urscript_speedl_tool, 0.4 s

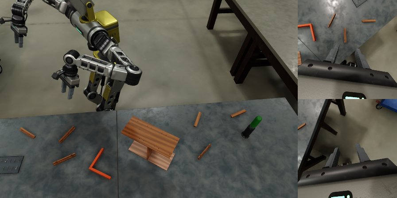R -810 817 1085, -31 91 -29, -70 -1 71, 50. L -401 817 674, -30 91 -29, -70 0 71, 50. Base. Camera 1880, 2 78 62, 100 -3 0

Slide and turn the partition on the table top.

speedl(in_tool([0.004, -0.007, 0.003, 0.01, -0.01, -0.01]), a=5) # right
rq_move(140) # right
speedl(in_tool([-0.006, -0.009, -0.002, 0.00, 0.00, -0.01]), a=5) # left
rq_move(140) # left
set_base([0.000, 0.000, 0.614])
